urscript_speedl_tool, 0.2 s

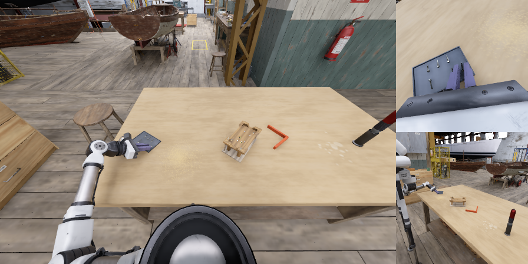R -275 572 440, 62 59 52, 65 0 -76, 11. Base. Head 0 46. Camera 591, 0 72 69, 100 0 0

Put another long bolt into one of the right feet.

speedl(in_tool([-0.008, -0.003, 0.003, 0.00, 0.00, 0.00]), a=5)
rq_move(255)
set_base([0.000, 0.000, 0.00])
set_head([0.00, 0.00])
